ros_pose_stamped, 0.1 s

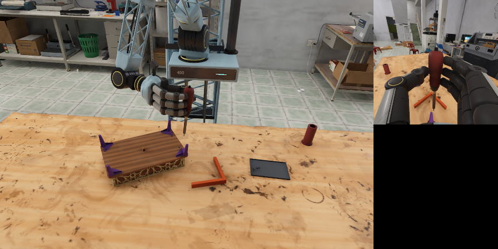R 618 2 299, 48 87 -5, 87 -48 2, 28, tips 0 -28 176, 30 23 178, 0 24 178, -30 21 177. Camera 1359 60 702, -83 -6 -56, -8 100 2
pose: {position: {x: 0.6177, y: 0.0019, z: 0.2994}, orientation: {x: -0.620, y: -0.374, z: -0.598, w: 0.344}}
gripper: {position: 0.0283}
thumb: {thumb_x: 0.0000, thumb_y: -0.0279, thumb_z: 0.1757}
index: {index_x: 0.0303, index_y: 0.0235, index_z: 0.1779}
middle: {middle_x: 0.0000, middle_y: 0.0237, middle_z: 0.1782}
ring: {ring_x: -0.0303, ring_y: 0.0211, ring_z: 0.1774}

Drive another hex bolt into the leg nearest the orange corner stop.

pose: {position: {x: 0.6181, y: -0.0248, z: 0.2579}, orientation: {x: -0.609, y: -0.350, z: -0.613, w: 0.360}}
gripper: {position: 0.0133}
thumb: {thumb_x: 0.0000, thumb_y: -0.0055, thumb_z: 0.1676}
index: {index_x: 0.0303, index_y: 0.0123, index_z: 0.1747}
middle: {middle_x: 0.0000, middle_y: 0.0107, middle_z: 0.1735}
ring: {ring_x: -0.0303, ring_y: 0.0112, ring_z: 0.1740}
